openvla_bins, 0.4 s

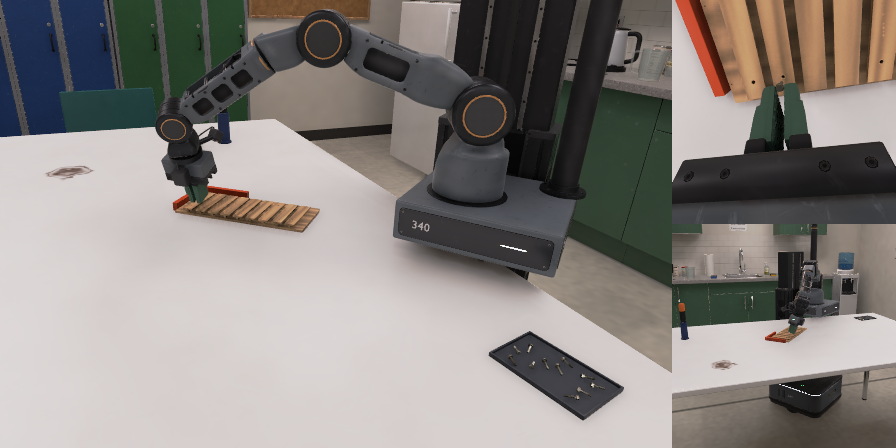R -308 -68 1131, 6 73 68, 96 15 -24, 6. Base. Camera 469, 3 -91 -41

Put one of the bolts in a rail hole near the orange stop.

127 136 131 128 128 128 0 128 128 128
